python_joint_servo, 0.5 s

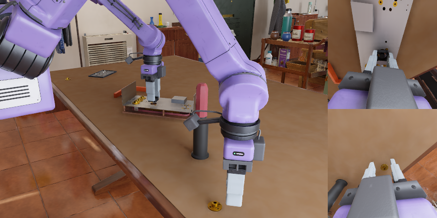R joints 147 24 -37 107 17 -39 4, 370 -533 804, 0 0 -100, -69 -73 0, 46. L joints 127 -2 34 88 -20 -58 8, 509 32 821, 0 0 -100, -83 -56 0, 31. Torso joints 658. Base. Camera 10 -875 1155, 48 80 -35, 85 -52 -2
right.servo_j([2.563, 0.410, -0.654, 1.870, 0.298, -0.677, 0.073])
right.gripper.move(0.046)
left.servo_j([2.217, -0.027, 0.601, 1.540, -0.345, -1.009, 0.138])
left.gripper.move(0.031)
torso.move(0.658)
base.move(0.000, 0.000, 0.000)

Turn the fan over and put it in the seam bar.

left.servo_j([2.197, -0.050, 0.585, 1.531, -0.355, -0.982, 0.151])
left.gripper.move(0.000)
